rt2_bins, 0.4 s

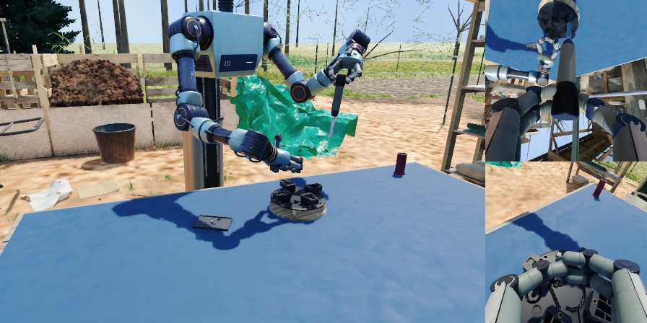R 513 -155 896, 7 84 -53, 95 11 29, 0, tips 0 -6 129, 12 4 131, -12 6 130. L 552 73 1183, 14 -80 -58, 98 19 -2, 26, tips 0 22 145, 12 -20 146, -12 -22 146. Base. Camera 1095 -1095 1289, -62 72 -32, 76 65 0

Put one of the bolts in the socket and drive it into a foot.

0 142 173 133 170 204 92 255 128 128 128 128 128 128 128 128 128 128 128 128 128 128 128 232 128 128 128 128 128 128 128 128 128 128 128 128
